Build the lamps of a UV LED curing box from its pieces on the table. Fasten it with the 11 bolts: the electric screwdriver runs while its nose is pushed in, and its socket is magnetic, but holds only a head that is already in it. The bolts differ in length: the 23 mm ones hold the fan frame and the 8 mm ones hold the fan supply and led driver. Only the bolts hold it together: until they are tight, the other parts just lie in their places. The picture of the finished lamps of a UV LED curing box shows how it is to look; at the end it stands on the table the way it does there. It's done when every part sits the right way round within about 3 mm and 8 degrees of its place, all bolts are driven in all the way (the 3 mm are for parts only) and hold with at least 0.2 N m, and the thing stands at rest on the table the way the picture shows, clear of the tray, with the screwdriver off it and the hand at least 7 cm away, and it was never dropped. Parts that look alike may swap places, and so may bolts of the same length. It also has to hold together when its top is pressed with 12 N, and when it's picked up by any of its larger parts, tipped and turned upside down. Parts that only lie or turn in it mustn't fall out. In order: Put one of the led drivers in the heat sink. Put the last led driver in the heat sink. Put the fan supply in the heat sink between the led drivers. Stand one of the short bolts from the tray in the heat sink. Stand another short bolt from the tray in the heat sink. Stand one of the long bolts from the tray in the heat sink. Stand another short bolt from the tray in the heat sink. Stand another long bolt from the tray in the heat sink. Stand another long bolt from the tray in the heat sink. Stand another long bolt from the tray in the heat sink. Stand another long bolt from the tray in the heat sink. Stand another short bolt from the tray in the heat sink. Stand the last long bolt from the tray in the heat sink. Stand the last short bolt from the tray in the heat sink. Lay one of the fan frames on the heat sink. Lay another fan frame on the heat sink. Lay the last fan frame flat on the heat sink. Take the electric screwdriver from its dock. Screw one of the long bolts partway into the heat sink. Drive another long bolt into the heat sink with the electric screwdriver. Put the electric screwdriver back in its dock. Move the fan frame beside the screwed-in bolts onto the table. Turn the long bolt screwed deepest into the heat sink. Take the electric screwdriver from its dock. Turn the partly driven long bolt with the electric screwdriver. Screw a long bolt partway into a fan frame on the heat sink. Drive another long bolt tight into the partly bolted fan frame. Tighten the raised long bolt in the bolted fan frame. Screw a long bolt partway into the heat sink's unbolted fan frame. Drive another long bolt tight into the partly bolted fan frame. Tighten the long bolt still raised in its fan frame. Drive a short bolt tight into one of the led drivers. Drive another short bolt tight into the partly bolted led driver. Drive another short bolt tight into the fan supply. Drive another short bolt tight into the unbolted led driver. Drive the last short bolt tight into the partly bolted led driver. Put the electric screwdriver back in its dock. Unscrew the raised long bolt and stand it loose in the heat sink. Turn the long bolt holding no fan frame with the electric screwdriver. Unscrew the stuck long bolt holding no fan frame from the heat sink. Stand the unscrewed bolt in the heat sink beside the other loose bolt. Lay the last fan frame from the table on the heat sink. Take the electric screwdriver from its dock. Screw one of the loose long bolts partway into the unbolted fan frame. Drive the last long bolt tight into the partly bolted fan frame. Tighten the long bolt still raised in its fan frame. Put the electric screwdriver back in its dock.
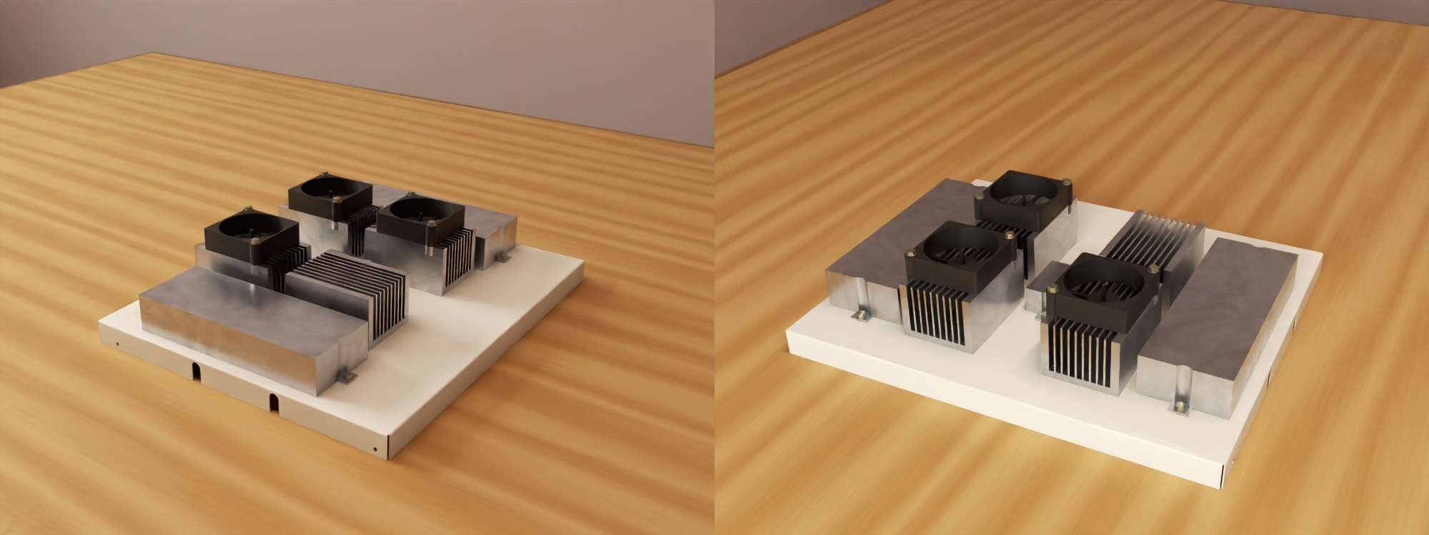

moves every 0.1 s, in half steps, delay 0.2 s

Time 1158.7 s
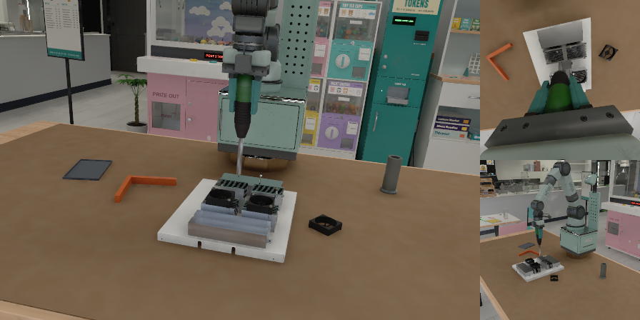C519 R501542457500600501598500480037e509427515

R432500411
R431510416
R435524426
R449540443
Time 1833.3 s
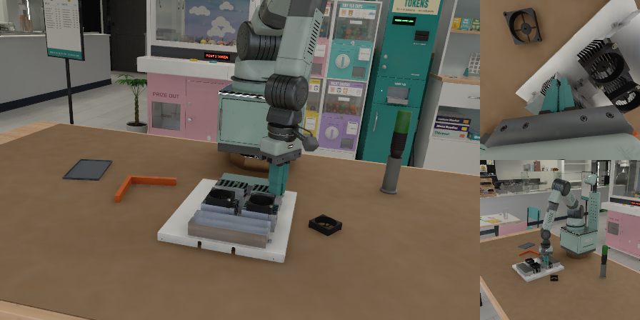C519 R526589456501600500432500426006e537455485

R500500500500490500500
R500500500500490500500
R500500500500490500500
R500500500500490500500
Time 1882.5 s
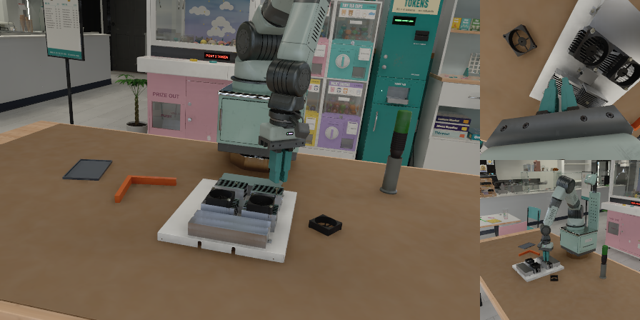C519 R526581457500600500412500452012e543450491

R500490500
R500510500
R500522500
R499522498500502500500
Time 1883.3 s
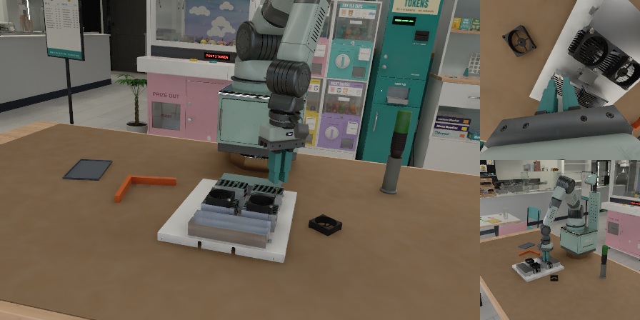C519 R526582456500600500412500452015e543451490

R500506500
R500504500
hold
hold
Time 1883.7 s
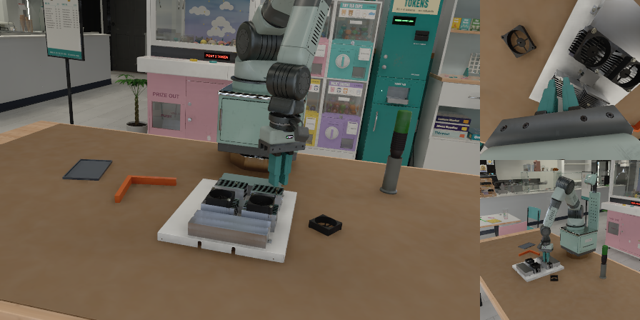C519 R526584457500600500412500452015e542452490

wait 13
R500504500
R498510501
R498512501
R498514501
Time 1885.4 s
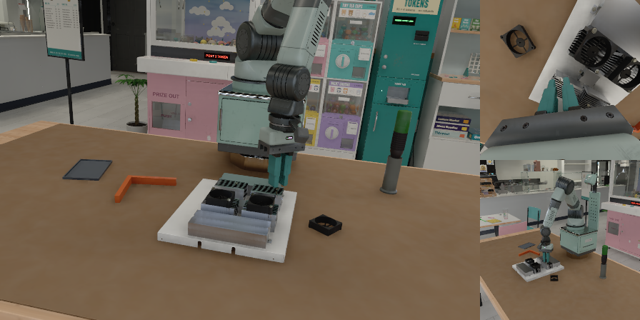C519 R526584457500600500412500452015e542452489

R500512500
R499512498
R499508498500498500500
R500504500
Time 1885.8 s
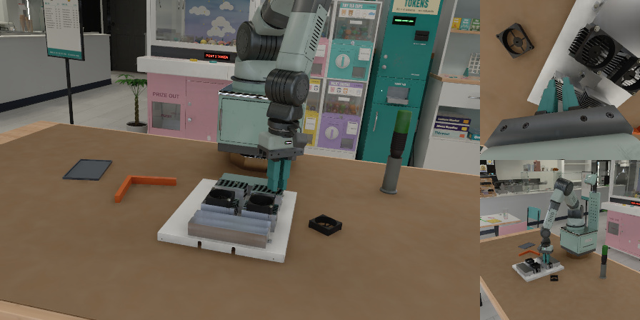C519 R526587457500600500412500453015e541454487

hold
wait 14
R500500500500500500485
hold
hold
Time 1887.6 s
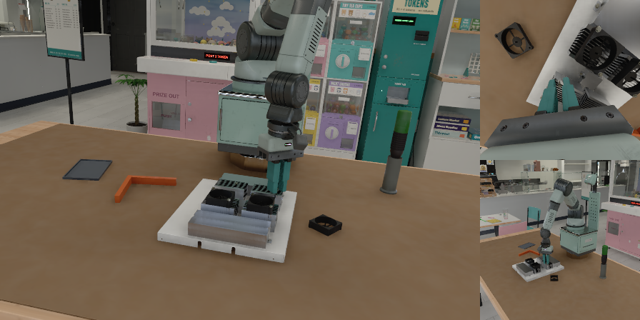C519 R526588457500600500412500452015e541454487

hold
hold
hold
hold
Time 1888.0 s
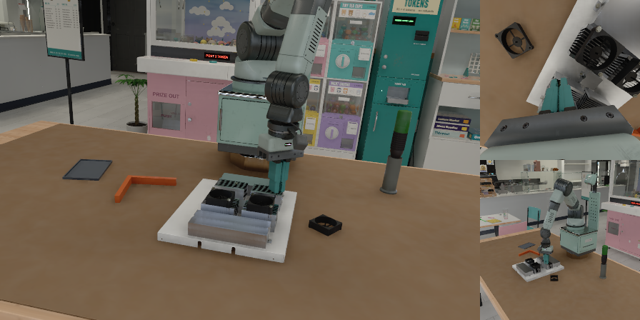C519 R526588457500600500412500452006e541454487

hold
hold
hold
hold
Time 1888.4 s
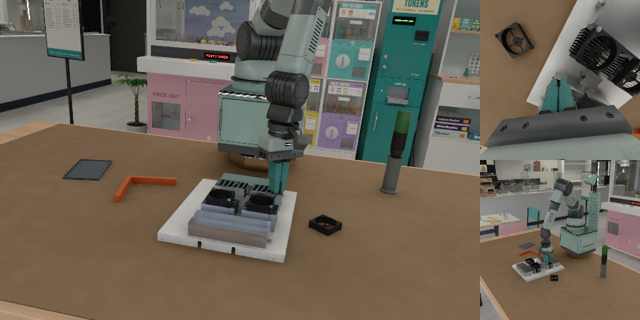C519 R526588457500600500412500452006e541454487

hold
hold
hold
hold
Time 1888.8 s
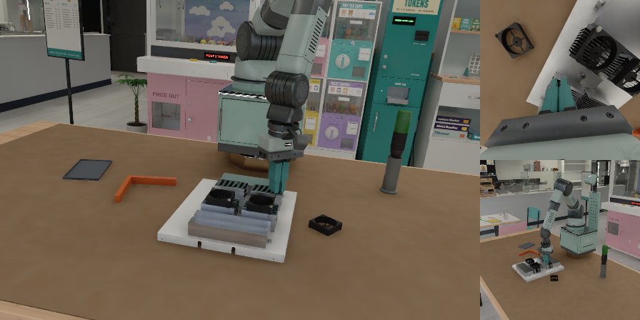C519 R526588457500600500412500452006e541454487

hold
hold
hold
R500500500500498500500
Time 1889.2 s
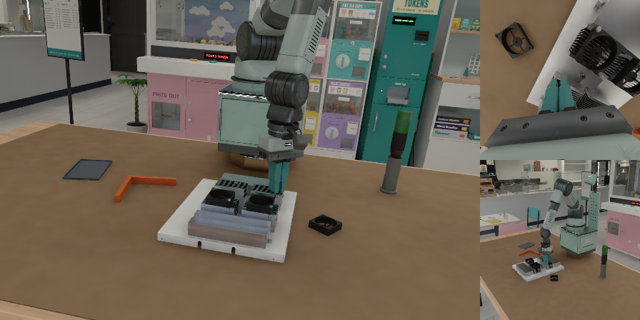C519 R526588457501600500412500452006e541454487

R500502500500496500500
hold
R500502500500496500500
hold
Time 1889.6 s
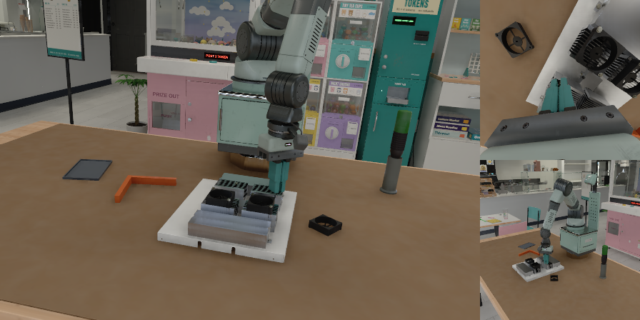C519 R526588457501600500413500450006e541454487

R502502499500496500500
hold
R500502500500496500500
hold
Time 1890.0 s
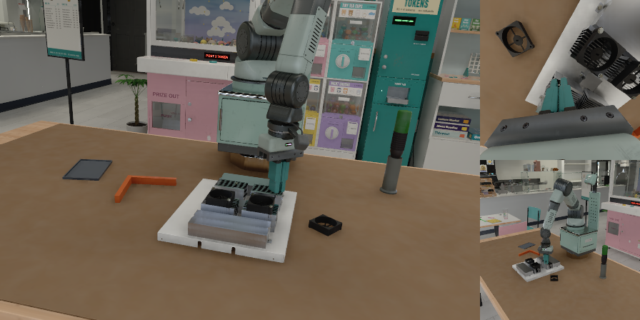C519 R526588457500600500414500449006e541454487

R500502500500498500500
R500502500500498500500
R500502500500496500500
R500502500500496500500
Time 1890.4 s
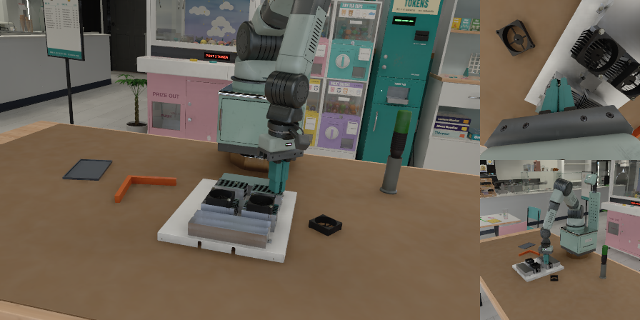C519 R526588457500600500415500447006e540454487

R500502500500496500500
hold
R500502500500496500500
hold
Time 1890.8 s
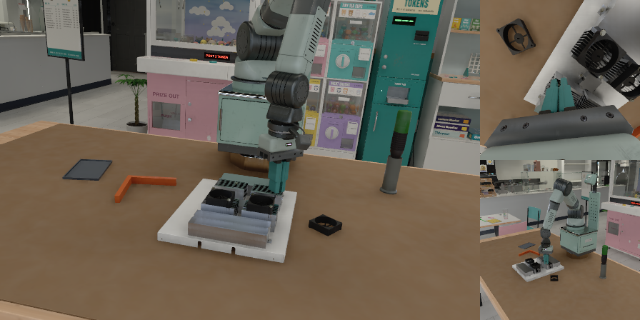C519 R526588457501600500416500445006e540454487

R500502500500496500500
hold
R500502500500496500500
hold
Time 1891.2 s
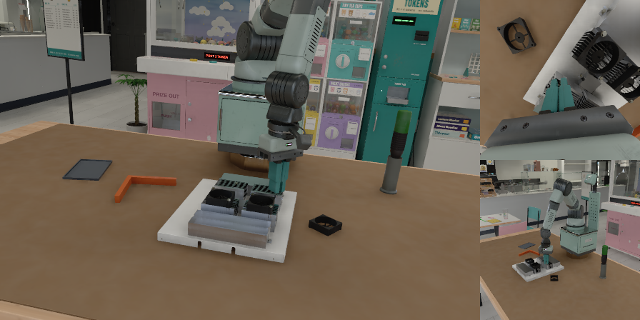C519 R526588457501600500418500443006e540454487

R500502500500496500500
hold
R500502500500496500500
hold
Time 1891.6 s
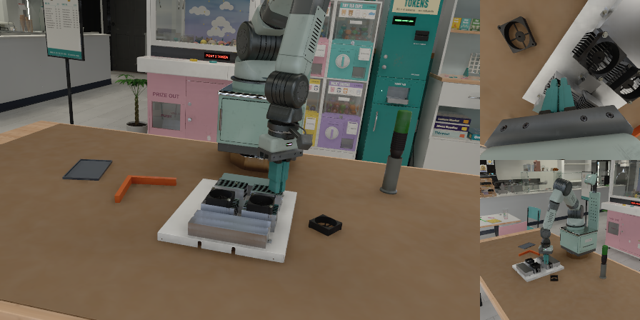C519 R526588457501600500419500442006e540454486

R500502500500496500500
hold
R500502500500496500500
hold
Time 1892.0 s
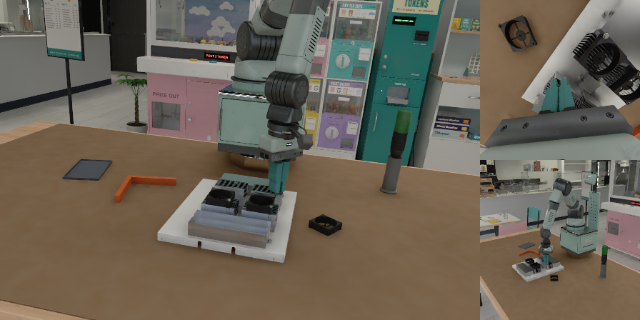C519 R526588457501600500420500440006e539454486

R500502500500496500500
hold
R502502499500496500500
hold
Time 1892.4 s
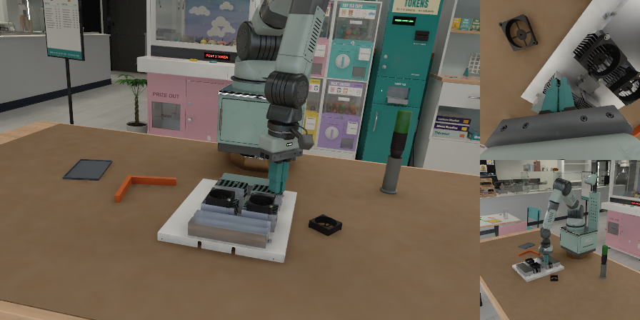C519 R526588457501600500421500438006e539454486

R502502499500496500500
hold
R502502499500496500500
hold
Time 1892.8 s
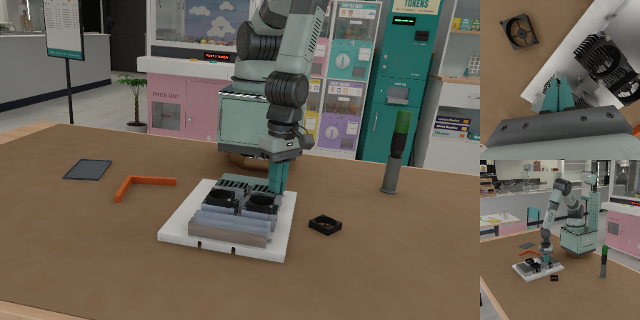C519 R526588457501600500423500437006e539454486

R500502500500496500500
hold
R500502500500496500500
hold
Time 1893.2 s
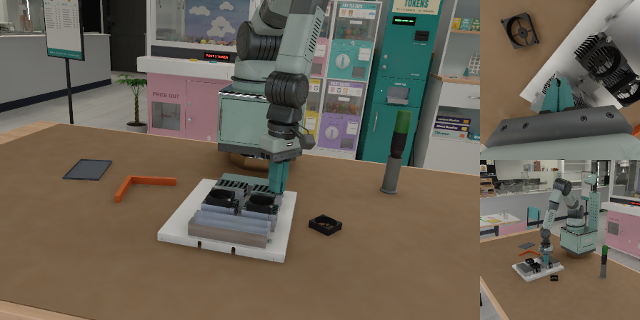C519 R526588457501600500424501435006e539454486

R500502500500496500500
hold
R502502499500498500500
R502500499500498500500
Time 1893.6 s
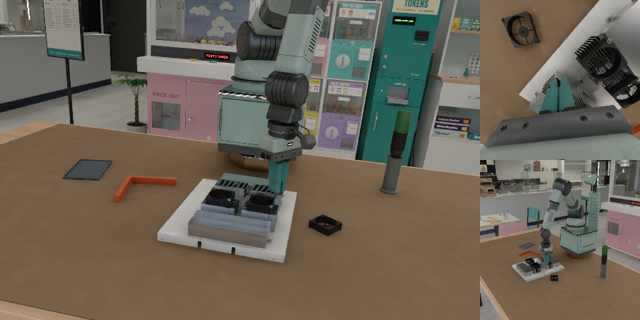C519 R526588457501600500426500433006e539454486

R502500499500496500500
R500500500500496500500
R500500500500496500500
hold
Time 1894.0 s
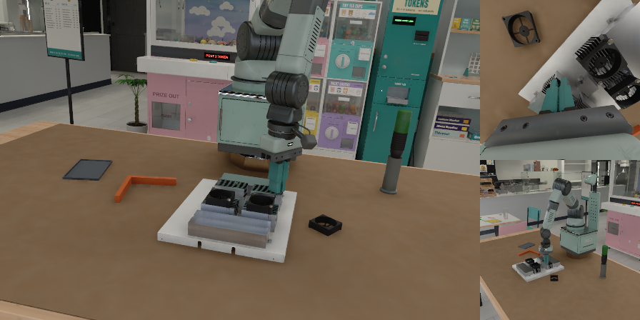C519 R526588457501600500427500432006e538454486

R500500500500496500500
hold
R500500500500496500500
hold
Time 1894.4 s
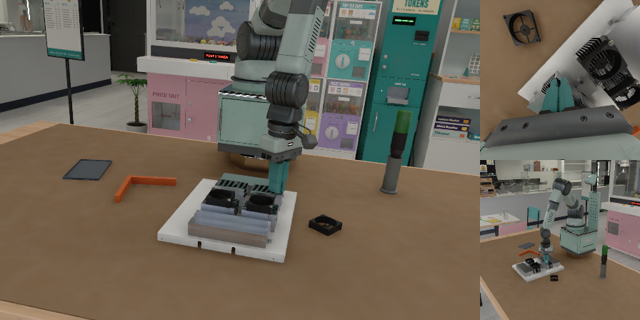C519 R526588457501600500428500430006e538454486

R502500499500498500500
R502500499500498500500
R502500499500496500500
R500500500500496500500
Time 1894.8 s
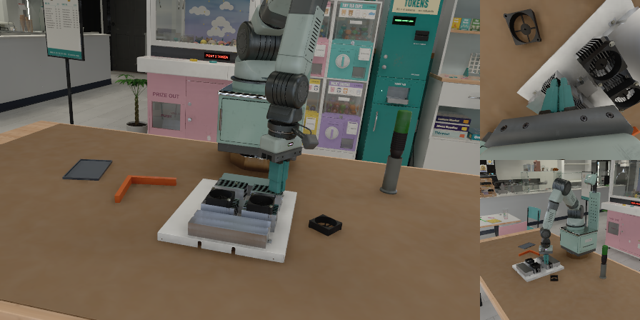C519 R526588457500600500429500429006e538454486

R500500500500496500500
hold
R500500500500496500500
hold
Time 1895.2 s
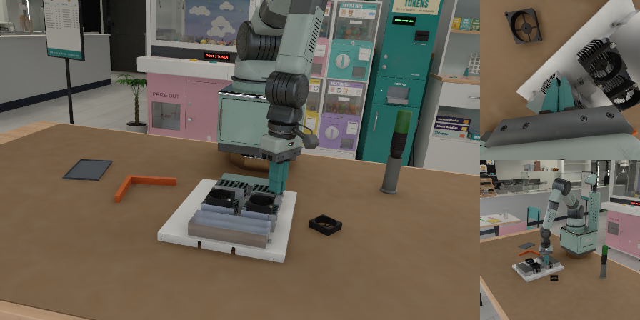C519 R526588457500600500431500427006e538454486

R500500500500498500500
R502502499500498500500
R502502499500496500500
hold
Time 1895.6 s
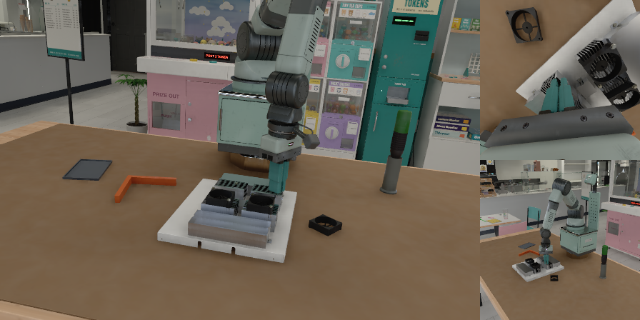C519 R526588457500600500433500426006e538454486

R502502499500496500500
hold
R500502500500496500500
hold
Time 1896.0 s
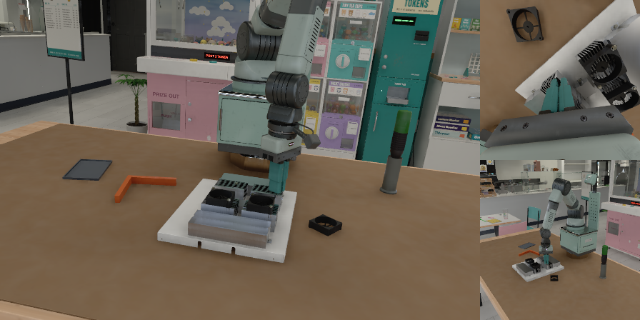C519 R526588457500600500434500425006e538454486

R500502500500496500500
hold
R500502500500496500500
hold
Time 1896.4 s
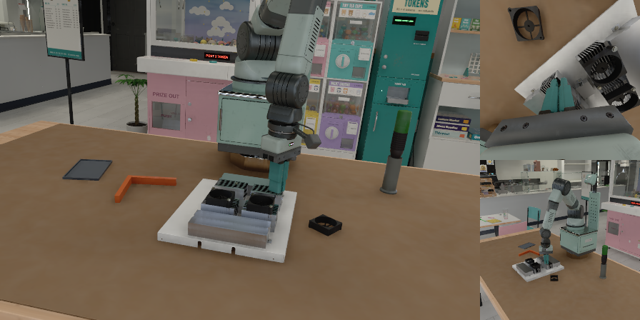C519 R526588457500600500436500423006e537454486

hold
R500502500500498500500
R500502500500496500500
R502502499500496500500
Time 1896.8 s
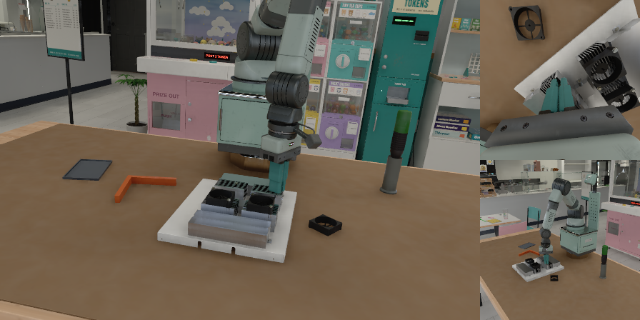C519 R526588457500600500437500422006e537454486

R502502499500496500500
hold
hold
hold
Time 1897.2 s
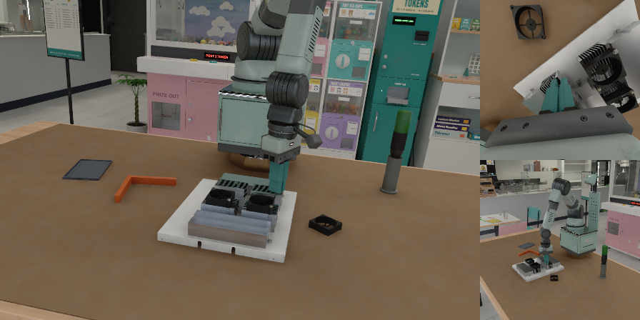C519 R526588457500600500439500421006e537454486

hold
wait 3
R500502500500498500500
hold
R500502500500496500500
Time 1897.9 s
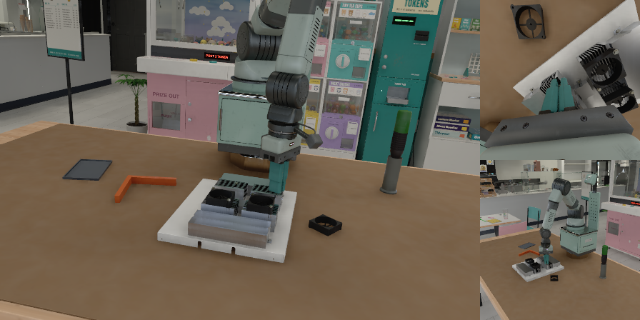C519 R526588457500600500439500421006e537454486

hold
R500500500500496500500
hold
R500500500500496500500
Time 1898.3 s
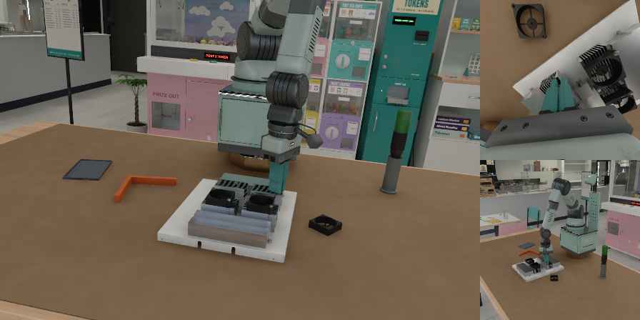C519 R526588457500600500441500419006e537454486

hold
R498500501500496500500
hold
R500500500500498500500
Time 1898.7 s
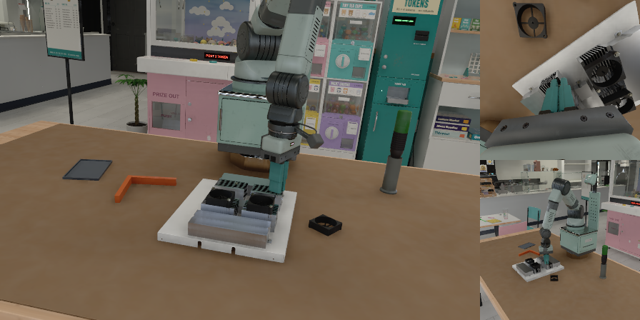C519 R526588457500600500443500418006e537454486

R500500500500498500500
R500502500500496500500
hold
R500500500500496500500
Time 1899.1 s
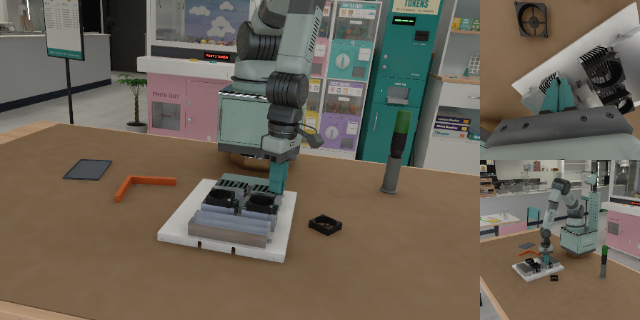C519 R526588457500600500444500417006e537453486

hold
R500500500500496500500
hold
R500500500500496500500
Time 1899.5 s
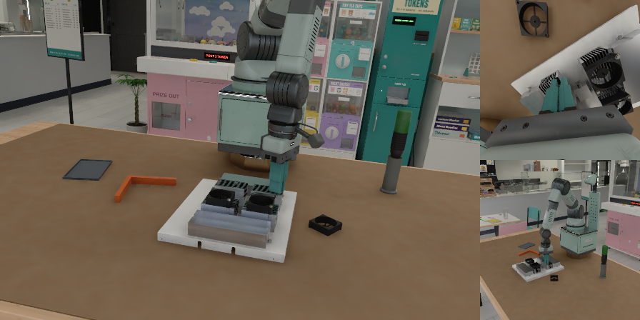C519 R526588457500600500446500416006e536453486

hold
R500500500500498500500
R500500500500498500500
R500500500500496500500
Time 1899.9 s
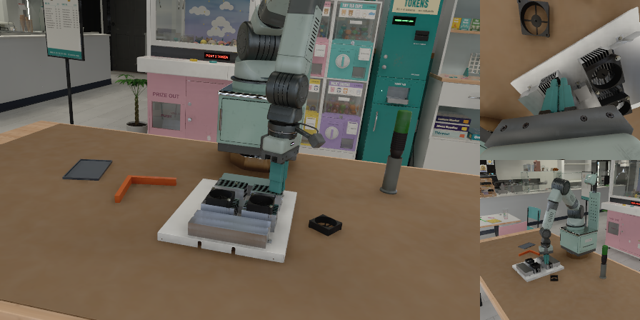C519 R526588457500600500448500415006e536453486

R500500500500496500500
R500500500500496500500
hold
R500500500500496500500
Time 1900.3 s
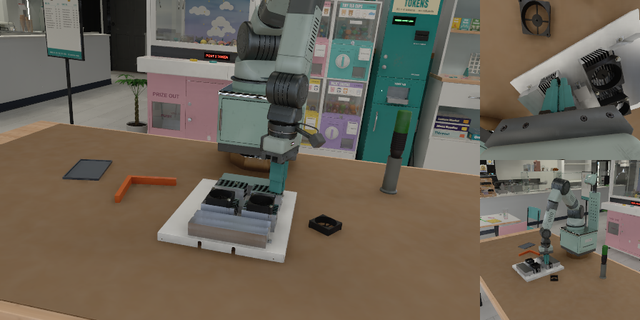C519 R526588457500600500450500413006e536453486

hold
R500500500500496500500
R500502500
R500502500500498500500
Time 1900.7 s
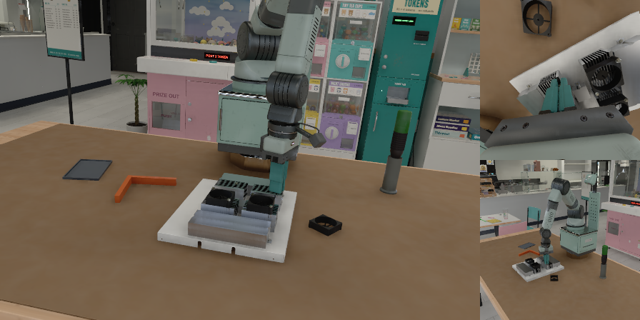C519 R526588457500600500452500412006e536453486

R500502500500496500500
hold
R500502500500496500500
hold
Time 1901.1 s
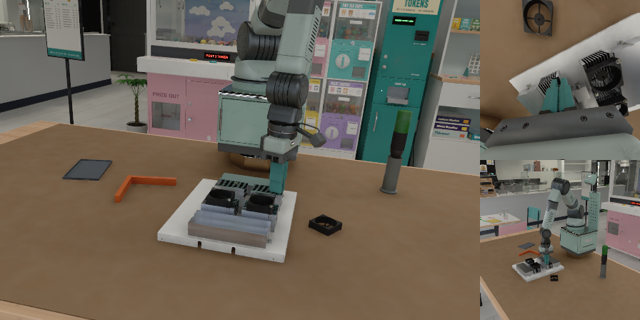C519 R526588457500600500454500411006e536453486

R500500500500496500500
hold
R500500500500496500500
hold
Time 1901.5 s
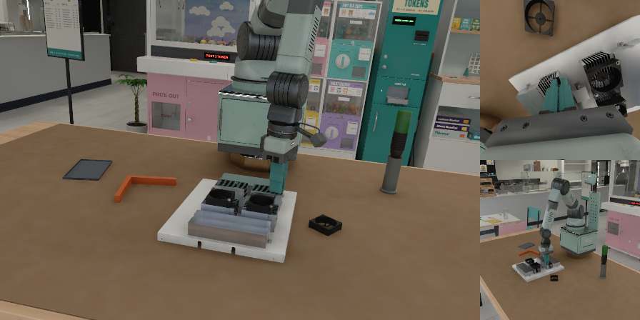C519 R526588457500600500456500410006e535453486

R500500500500496500500
hold
hold
R500500500500498500500
